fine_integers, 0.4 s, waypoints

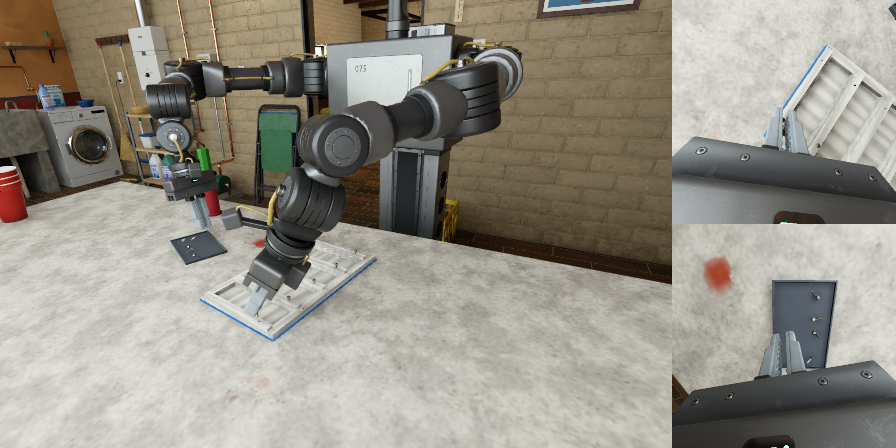R 553 -266 55, 0 21 -98, 99 -11 -2, 8. L 719 80 50, 17 -47 -87, -94 -34 0, 6. Base. Camera 1031 457 388, -75 -52 -40, -56 83 -3
55323,-26604,5477,-22260,-19827,-2136,755,71938,7969,5009,22761,-15955,6139,611,0,0,0

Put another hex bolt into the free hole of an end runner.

56442,-29662,4794,-28611,-11807,-364,877,71934,7968,5001,22757,-15950,6133,13,-2,1,4
